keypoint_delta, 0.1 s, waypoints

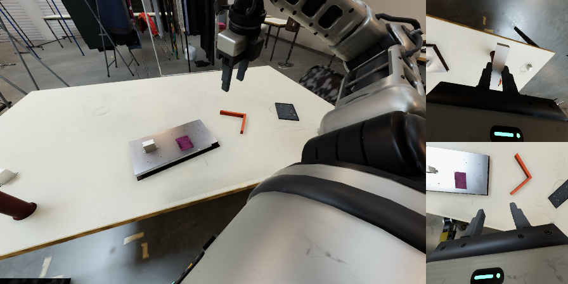R 56 165 393, -6 97 24, 68 -14 72, 55. L -455 152 33, -21 97 13, -93 -15 -34, 22. Base. Head -43 46. Camera 430, 0 72 69, 100 0 0

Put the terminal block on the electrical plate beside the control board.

R496500500499500499498500500 L498500495520504507480498492 B500500435 E504499
